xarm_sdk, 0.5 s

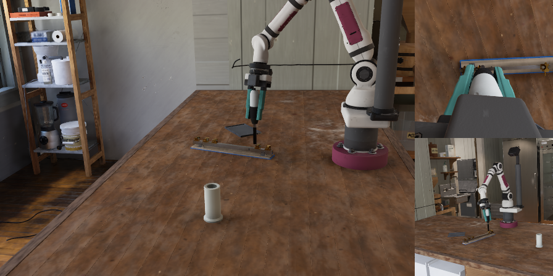R 343 -9 144, 10 24 -97, 91 -41 0, 30. Camera 206 1356 516, 20 -93 -31, -98 -20 -4
arm.set_servo_cartesian([342.7, -9.0, 144.3, -179.8, -15.1, 65.7])
arm.set_gripper_position(320)

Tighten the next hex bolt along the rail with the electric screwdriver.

arm.set_servo_cartesian([324.5, -12.7, 141.4, -179.8, -15.1, 65.7])
arm.set_gripper_position(0)
